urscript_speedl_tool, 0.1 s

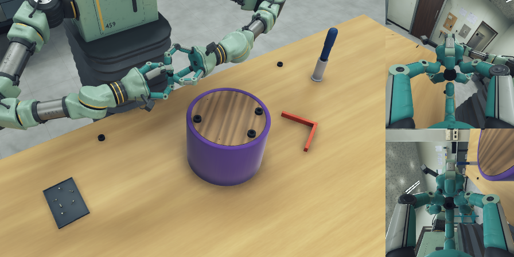R -57 662 780, 86 0 52, -26 87 43, 19, tips 0 -18 131, 15 9 131, -16 9 132. L -67 663 775, -86 0 -52, -26 -87 42, 43, tips 0 30 133, 26 -14 133, -25 -14 132. Base. Camera 973, 0 76 65, 100 0 0

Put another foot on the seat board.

speedl(in_tool([0.000, 0.000, 0.000, 0.00, 0.00, 0.00]), a=5) # right
rq_move(247) # right
set_thumb([0.000, 0.000, 0.000]) # right
set_index([0.000, 0.000, 0.000]) # right
set_middle([0.000, 0.000, 0.000]) # right
speedl(in_tool([-0.001, -0.003, -0.022, 0.00, 0.00, 0.00]), a=5) # left
rq_move(176) # left
set_thumb([0.000, 0.000, 0.000]) # left
set_index([0.000, 0.000, 0.000]) # left
set_middle([0.000, 0.000, 0.000]) # left
set_base([0.000, 0.000, 0.00])
